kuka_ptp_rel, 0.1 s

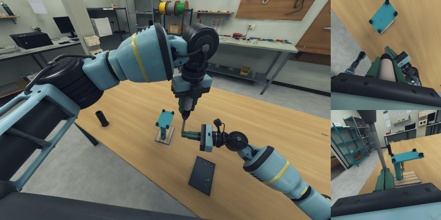R joints 52 40 -48 103 -64 38 -70, 478 -46 161, 17 97 -16, 98 -18 0, 1. L joints 119 5 -78 81 -85 103 -81, 479 -36 325, 0 0 -100, 37 -93 0, 32. Torso joints 441. Base. Camera 177 9 597, 72 8 -69, 11 -99 0

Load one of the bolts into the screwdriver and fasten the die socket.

R: GRIP(0.1)
L: GRIP(22.1)
